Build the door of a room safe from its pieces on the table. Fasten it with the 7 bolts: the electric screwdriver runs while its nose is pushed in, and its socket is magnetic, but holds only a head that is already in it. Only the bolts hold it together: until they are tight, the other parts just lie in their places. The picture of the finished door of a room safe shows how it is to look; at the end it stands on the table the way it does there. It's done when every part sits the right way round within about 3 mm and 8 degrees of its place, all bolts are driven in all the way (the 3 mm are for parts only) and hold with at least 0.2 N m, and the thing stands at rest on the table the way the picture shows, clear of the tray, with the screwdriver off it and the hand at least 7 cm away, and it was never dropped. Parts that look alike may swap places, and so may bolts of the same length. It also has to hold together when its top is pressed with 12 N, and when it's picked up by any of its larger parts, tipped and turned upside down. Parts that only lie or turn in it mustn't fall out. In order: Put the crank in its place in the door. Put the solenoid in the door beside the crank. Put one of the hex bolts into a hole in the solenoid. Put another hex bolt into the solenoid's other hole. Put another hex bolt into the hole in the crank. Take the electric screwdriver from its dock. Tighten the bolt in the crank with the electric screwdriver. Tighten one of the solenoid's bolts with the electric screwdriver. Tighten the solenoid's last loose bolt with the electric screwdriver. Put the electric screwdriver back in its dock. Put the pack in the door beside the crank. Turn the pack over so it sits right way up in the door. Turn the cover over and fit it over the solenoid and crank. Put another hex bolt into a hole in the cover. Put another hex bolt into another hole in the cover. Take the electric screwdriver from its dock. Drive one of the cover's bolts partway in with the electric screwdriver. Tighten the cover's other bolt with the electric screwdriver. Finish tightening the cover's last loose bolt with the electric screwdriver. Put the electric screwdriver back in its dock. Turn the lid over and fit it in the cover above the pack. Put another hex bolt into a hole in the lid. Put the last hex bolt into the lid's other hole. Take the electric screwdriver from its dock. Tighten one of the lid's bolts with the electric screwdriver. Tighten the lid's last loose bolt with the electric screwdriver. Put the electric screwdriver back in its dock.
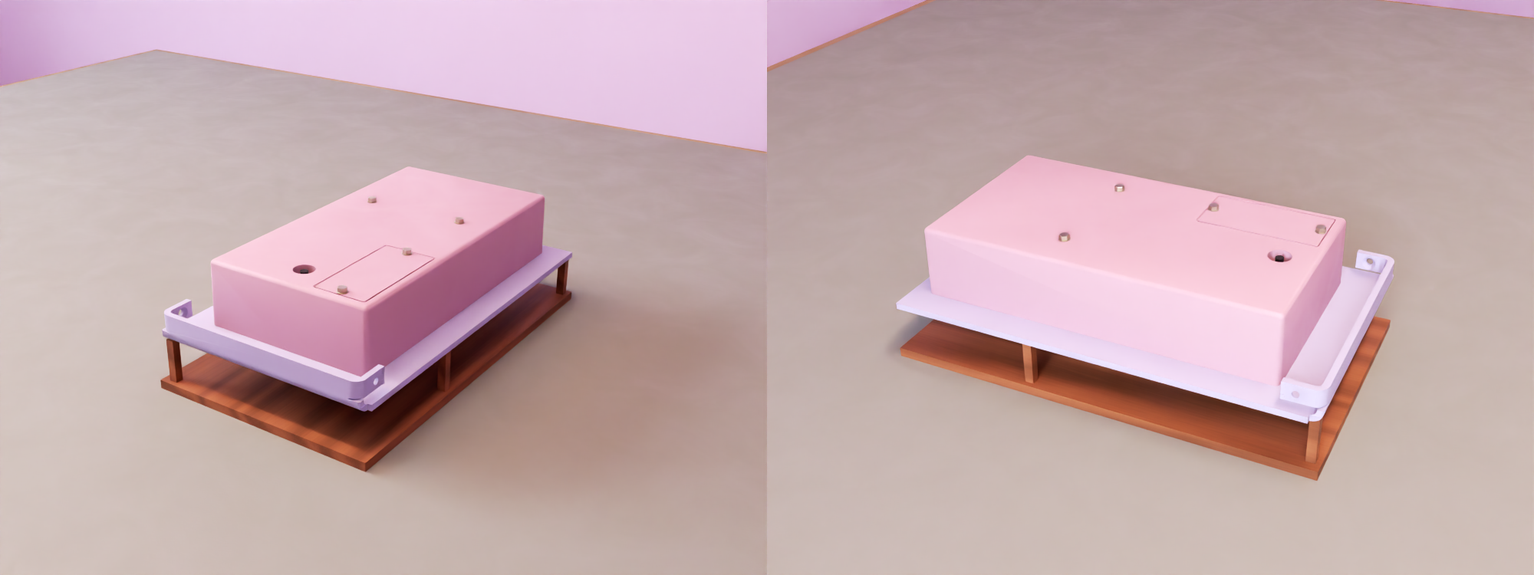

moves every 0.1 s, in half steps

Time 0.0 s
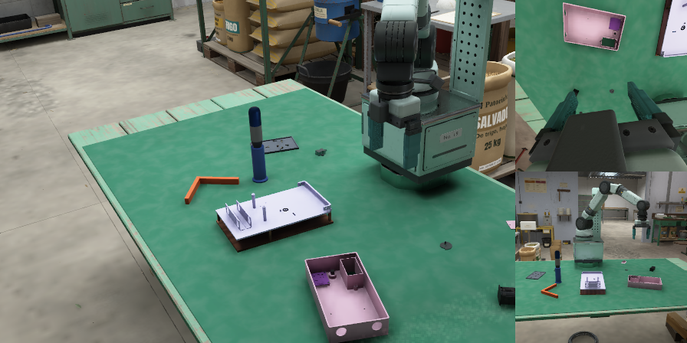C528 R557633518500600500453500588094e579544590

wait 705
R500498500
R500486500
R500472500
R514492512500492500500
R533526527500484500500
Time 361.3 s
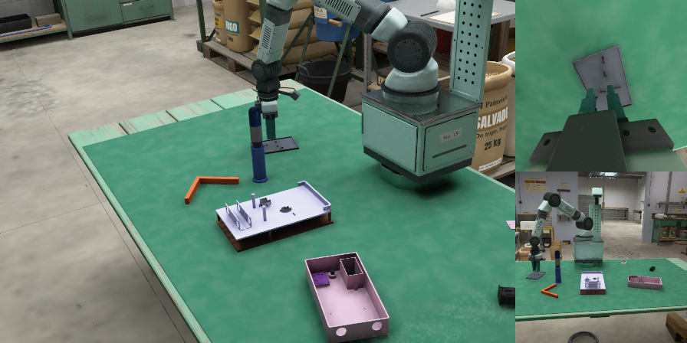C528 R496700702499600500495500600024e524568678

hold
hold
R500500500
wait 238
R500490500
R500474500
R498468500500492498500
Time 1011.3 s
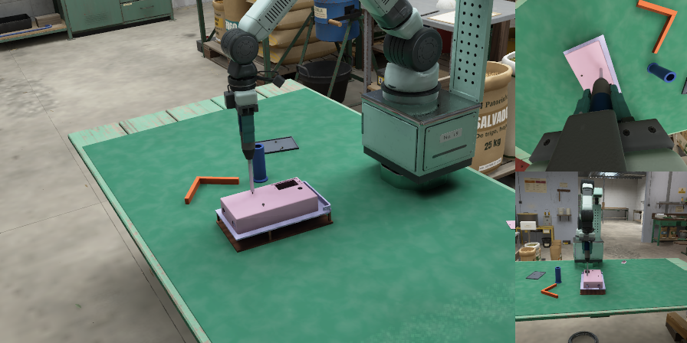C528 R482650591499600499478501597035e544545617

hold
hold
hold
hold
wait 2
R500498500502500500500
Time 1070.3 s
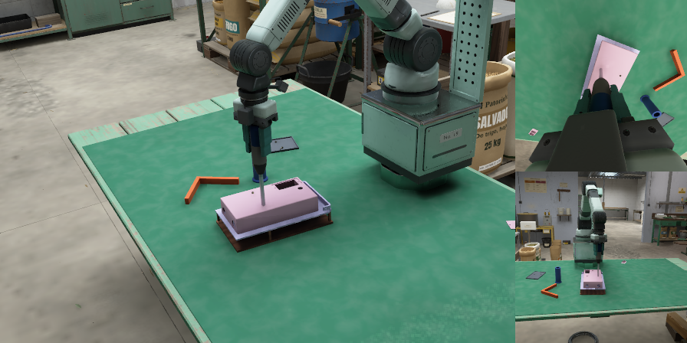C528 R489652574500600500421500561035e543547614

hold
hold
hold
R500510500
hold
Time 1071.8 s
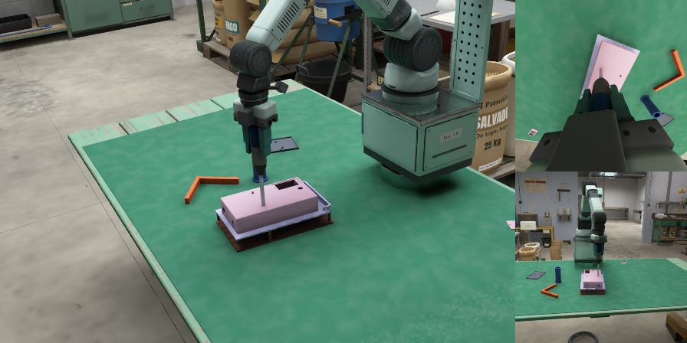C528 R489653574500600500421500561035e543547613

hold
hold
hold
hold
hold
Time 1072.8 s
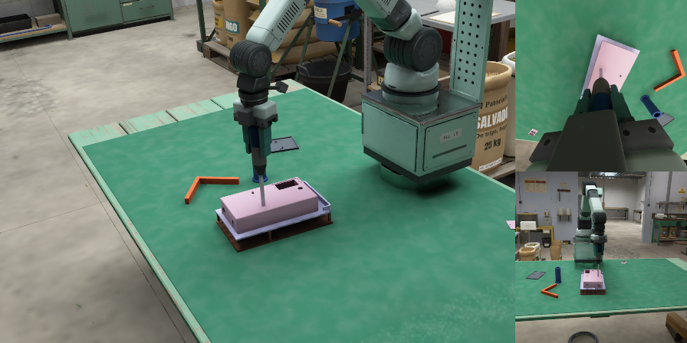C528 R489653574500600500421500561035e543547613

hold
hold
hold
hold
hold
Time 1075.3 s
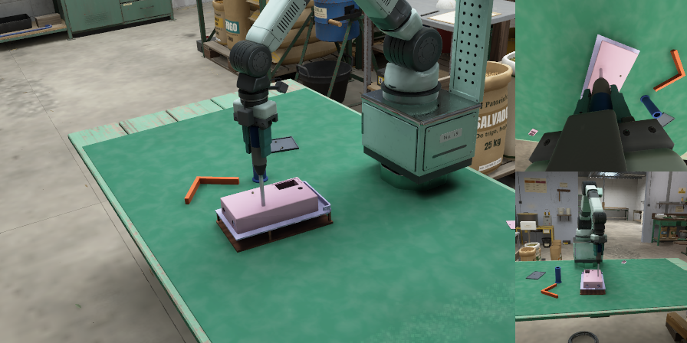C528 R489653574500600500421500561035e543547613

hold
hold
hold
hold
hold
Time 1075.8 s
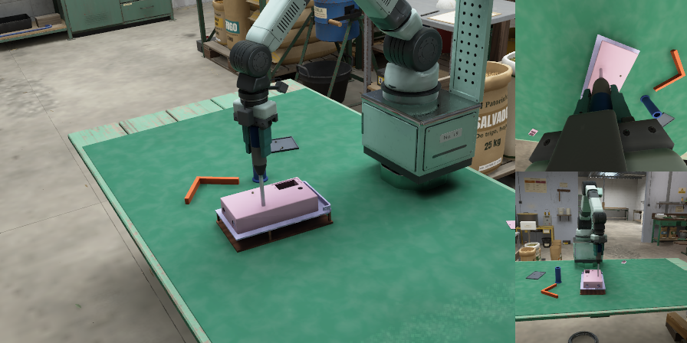C528 R489653574500600500421500561035e543547613

hold
hold
hold
hold
hold
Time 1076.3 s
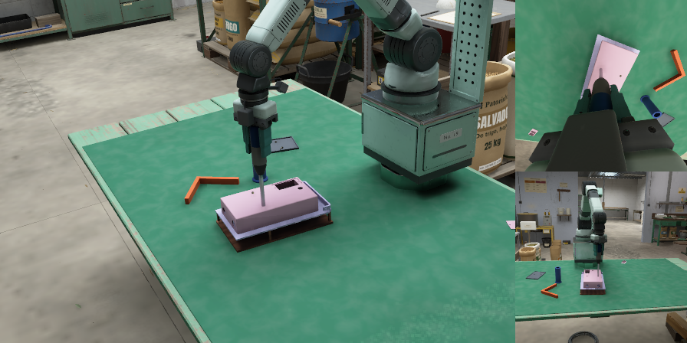C528 R489653574500600500421500561035e543547613

hold
hold
hold
hold
hold
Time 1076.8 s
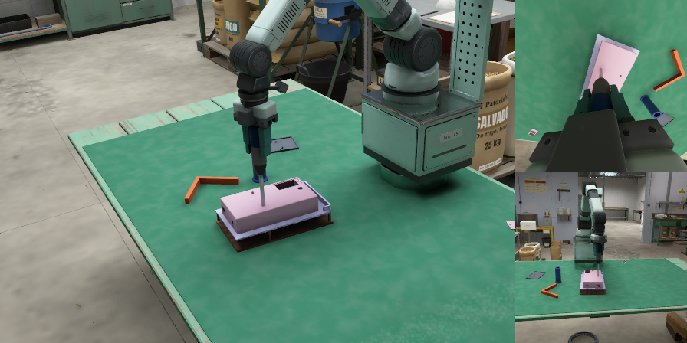C528 R489653574500600500421500561035e543547613

hold
hold
hold
hold
hold
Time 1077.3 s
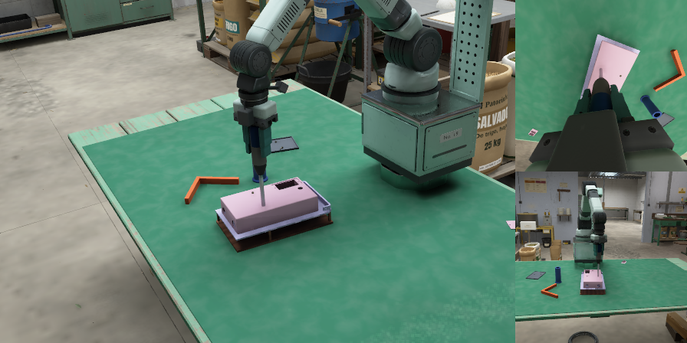C528 R489653574500600500421500561035e543547613

hold
hold
hold
hold
hold
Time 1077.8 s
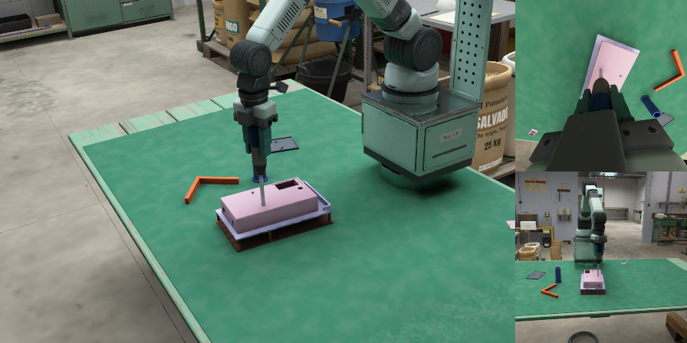C528 R489653574500600500421500561035e543547613

hold
hold
hold
hold
hold
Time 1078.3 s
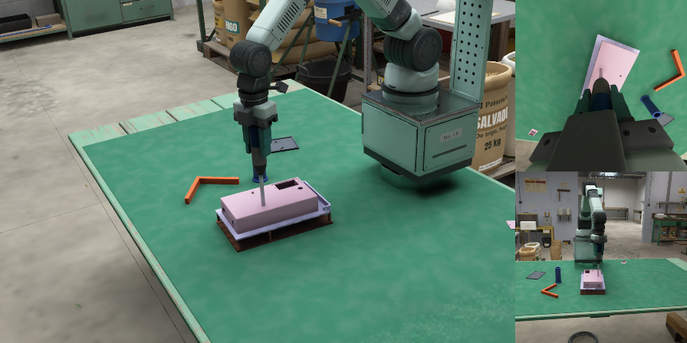C528 R489653574500600500421500561035e543547613

hold
hold
hold
hold
hold
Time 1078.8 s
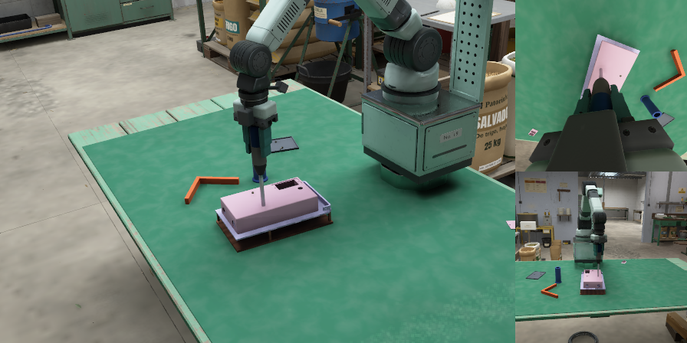C528 R489653574500600500421500561035e543547613

hold
hold
hold
R502498500
R502484500
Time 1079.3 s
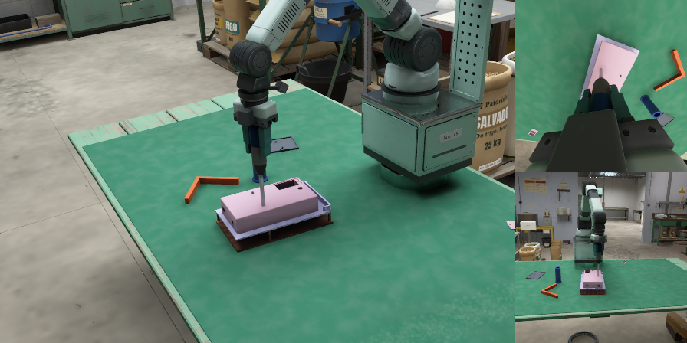C528 R489652574500600500421500561035e543547614

R495476515
R484474537
R477480555
R476488559
R477494553
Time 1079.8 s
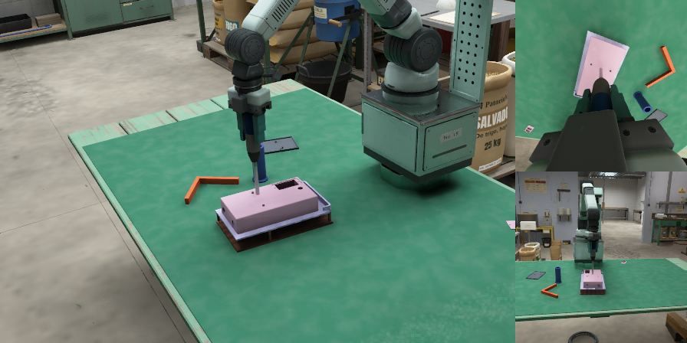C528 R485648584500600499421500561035e543544620

R481498540
R487504529
R493510516
R497510507
hold
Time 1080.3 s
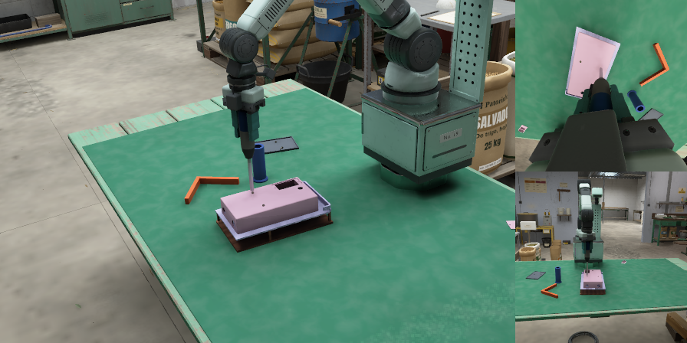C528 R482649591500600499421500561035e542545622

hold
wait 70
R500500500
R500502500
hold
hold
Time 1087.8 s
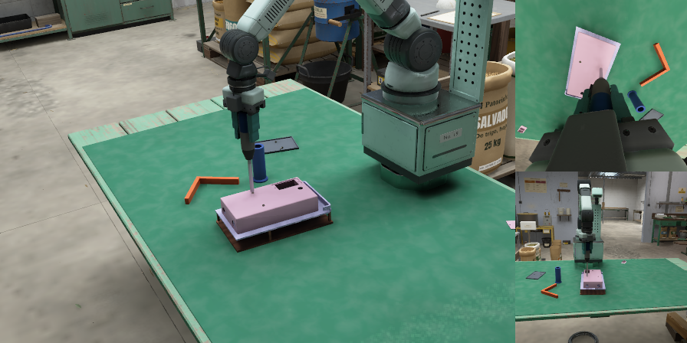C528 R482650590500600499421500561035e541545622

hold
hold
hold
hold
hold
hold
hold
hold
hold
R502498500
hold
R502498500
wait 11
R498500500
hold
hold
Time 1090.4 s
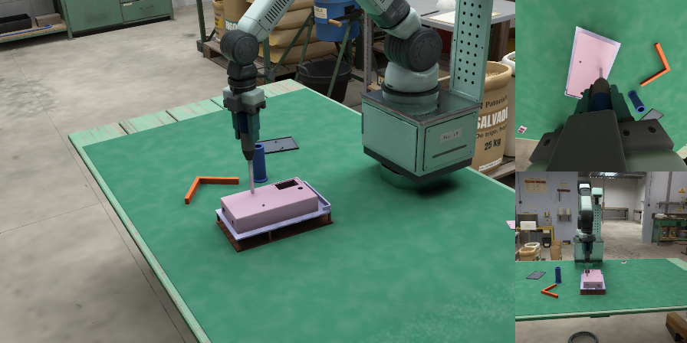C528 R482650590500600499421500561035e541545622

hold
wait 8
R500504500
R500512500
R500516500
R500518500
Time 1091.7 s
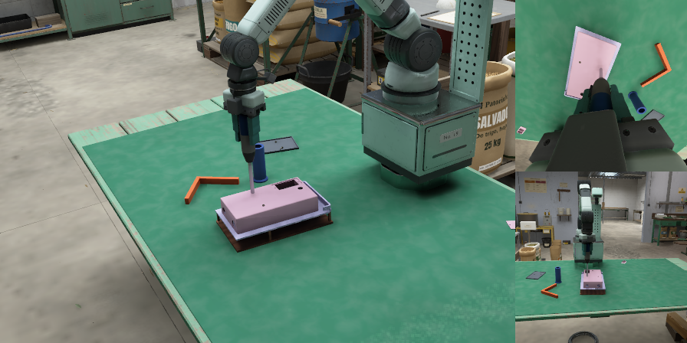C528 R482652590500600499421500561035e541546622

R500514500
R500510500
hold
hold
hold
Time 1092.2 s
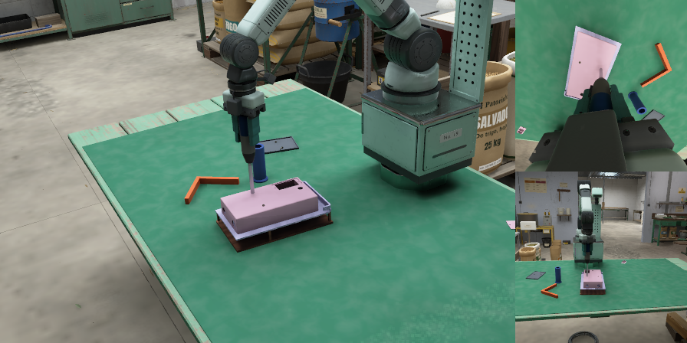C528 R482652590500600499421500561035e540546622

R500510500
hold
R500512500
hold
hold
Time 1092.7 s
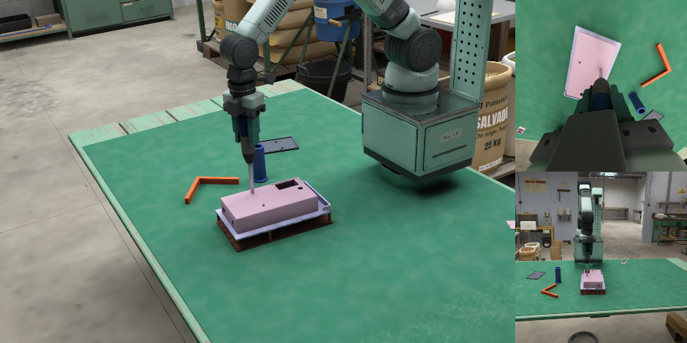C528 R482653590500600500420500561035e540546622

hold
R500510502
hold
hold
R500512500500500500500
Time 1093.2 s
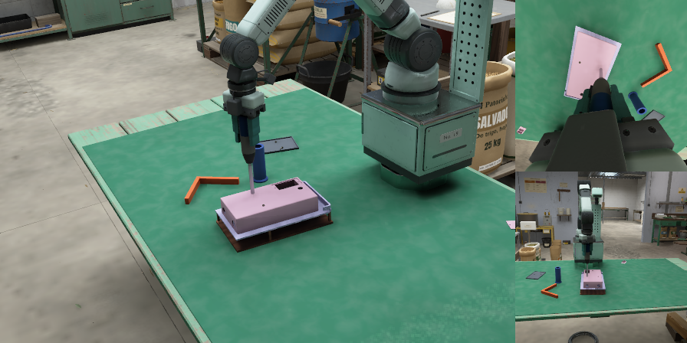C528 R482653590500600499421500561035e540546622

hold
hold
R502510500
hold
hold
R500512500
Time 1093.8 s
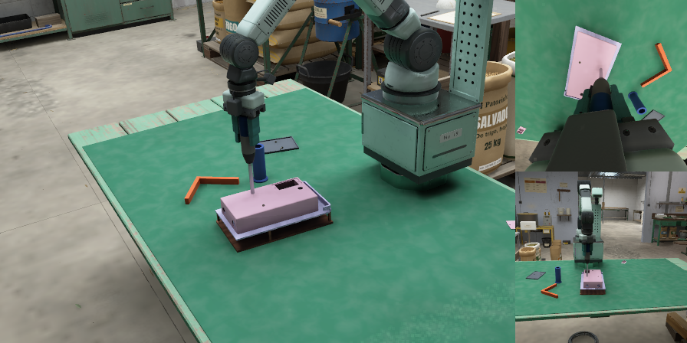C528 R482653590500600500421500561035e540546622

hold
hold
hold
R502510502
hold
hold
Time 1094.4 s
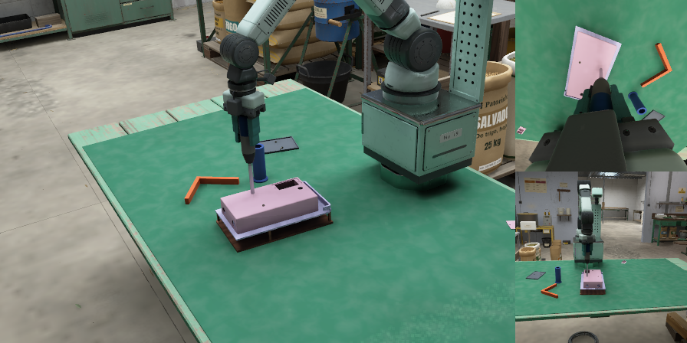C528 R482653590500600499421500561035e540546622

hold
hold
hold
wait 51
R500508500
R500496500
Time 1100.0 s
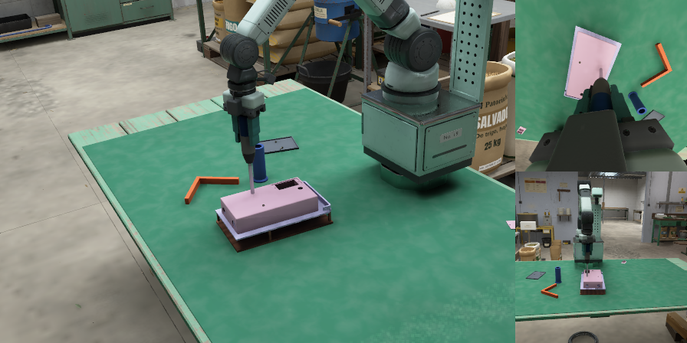C528 R482653590500600499421500561035e540546622

R500480502
R500474510500510500500
R500472522500522500500
R501480528500530500500
R500486533500534500500
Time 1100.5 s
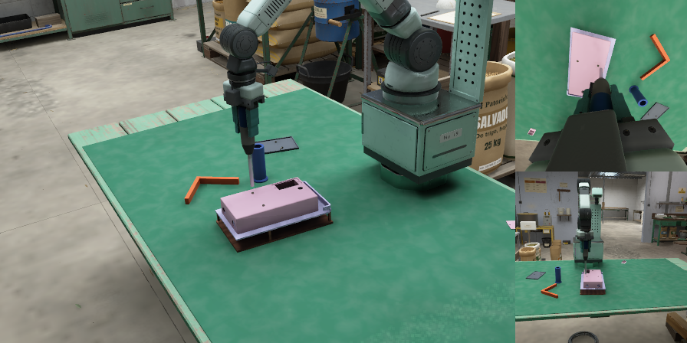C528 R482648594500600499430501571035e543543624

R498486537500538500500
R499488541500542500500
R500488547500548500500
R499486551502552500500
R501486553502556500500
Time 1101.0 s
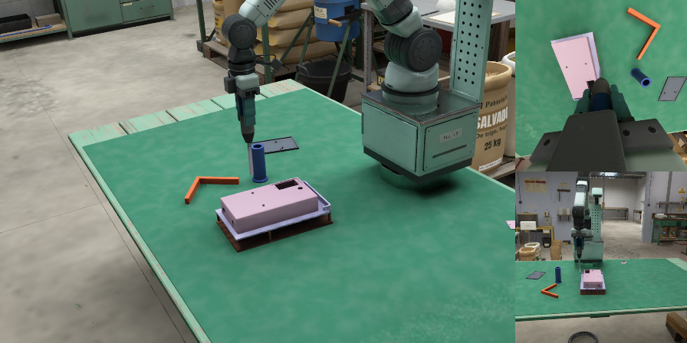C528 R482644606500600499465500594035e546540627

R502486555500560500500
R503482560500564500500
R503482560500562500500
R503480560500564500500
R504482558500562500500
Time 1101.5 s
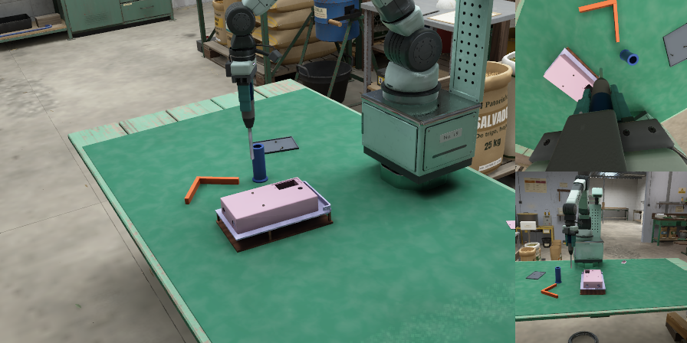C528 R482640622499600500523501597035e550537630

R505482560500564500500
R504480558500564500500
R506482556500562500500
R508484554500560500500
R507486552500558500500
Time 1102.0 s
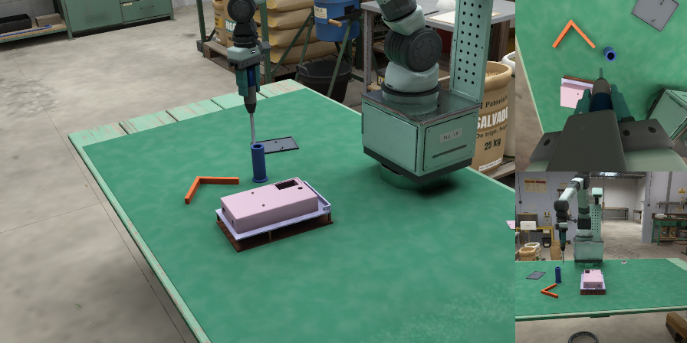C528 R484636637499600500573501568035e554535633

R506488548500554500500
R507500541500546500500
R506516535500538500500
R505544526500528498500
R500568514500516500500
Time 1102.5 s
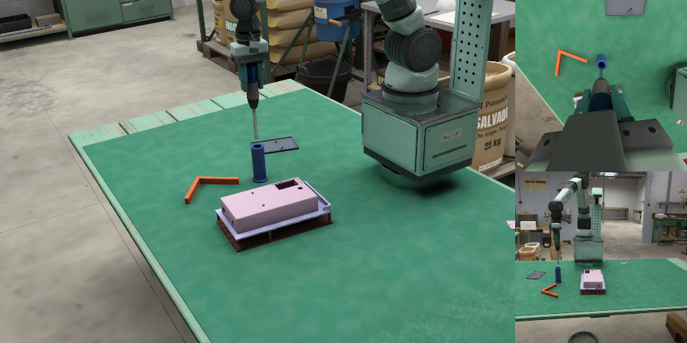C528 R486640647500600499594501534035e552535634

R501582506
R500584500
R500582498
R500574498
R502558498
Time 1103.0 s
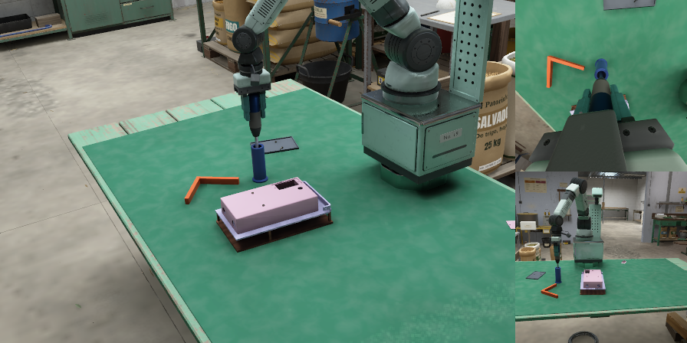C528 R485662648499600500595501532035e539544633

R502548498
R500534500
R500522500
R500512500
R500504498500500498537
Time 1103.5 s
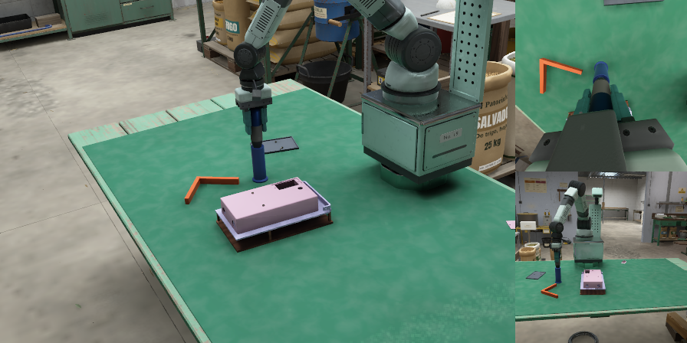C528 R486671648499600500595501532035e534548633

R500500498
hold
hold
hold
hold
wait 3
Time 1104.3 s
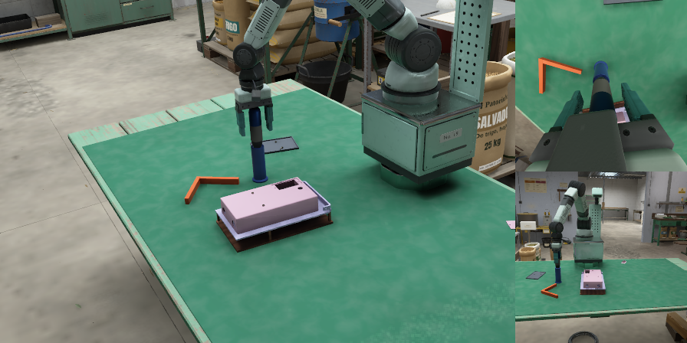C528 R486671648500600500595500532072e534548633

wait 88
R500498500
R500484500
R498466500
R498442500
R500424498
